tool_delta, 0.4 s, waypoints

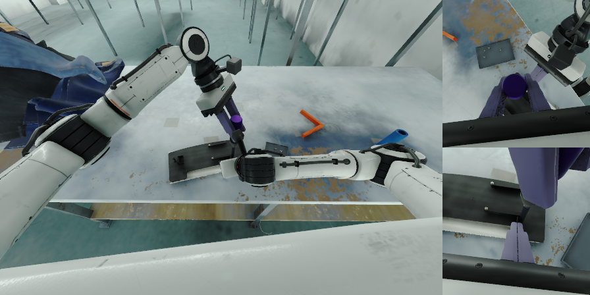R 43 493 291, -14 82 55, 97 0 24, 0. L 55 355 315, 46 86 -20, -40 0 -92, 37. Base. Head -6 54. Camera 528, 0 81 59, 100 0 0

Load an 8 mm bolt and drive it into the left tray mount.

R500500500500500500500 L499500502500500499464 B500500500
